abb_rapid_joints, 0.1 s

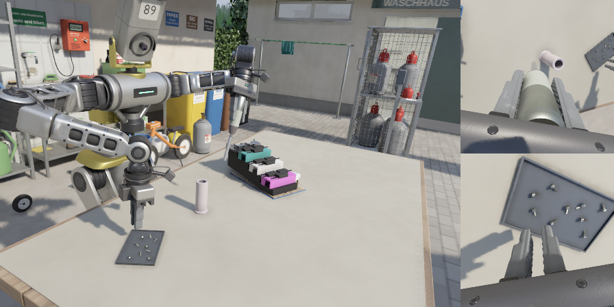R joints 97 67 -114 111 -95 75 -23, 390 -322 60, -3 -5 -100, 92 -38 -1, 13. L joints 102 28 -77 89 -77 90 49, 474 47 307, 10 -31 -95, -27 -92 27, 34. Torso joints 355. Base. Camera 963 -850 526, -46 83 -32, 86 51 7
T_ROB_R: MoveAbsJ [97.0,66.5,-114.4,110.7,-95.0,75.0,-23.1], vmax, fine, tool0;
T_ROB_R: g_MoveTo 12.7;
T_ROB_L: MoveAbsJ [101.7,28.1,-76.8,88.8,-76.7,89.9,49.1], vmax, fine, tool0;
T_ROB_L: g_MoveTo 33.7;
Set_torso [355.4];
Set_base [0.0,0.0,0.0];

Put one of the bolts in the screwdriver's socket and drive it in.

T_ROB_R: MoveAbsJ [97.0,66.6,-114.4,110.8,-95.0,75.0,-23.0], vmax, fine, tool0;
T_ROB_L: MoveAbsJ [96.6,35.9,-73.7,88.8,-74.4,87.6,36.0], vmax, fine, tool0;
T_ROB_L: g_MoveTo 23.7;
Set_base [0.0,-0.1,0.0];
